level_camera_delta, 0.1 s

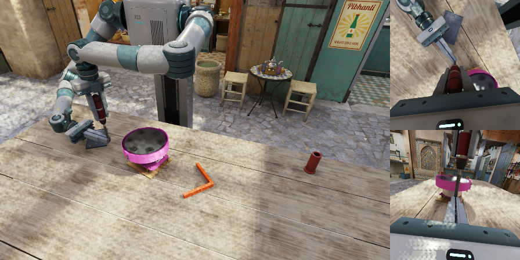R -384 613 756, 94 10 -33, -33 1 -94, 3. L -375 483 751, 1 100 1, 72 -2 69, 30. Base. Camera 698, 1 59 81, 100 -2 0

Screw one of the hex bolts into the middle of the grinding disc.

R500500500500500500506 L500499500500500500489 B500500500
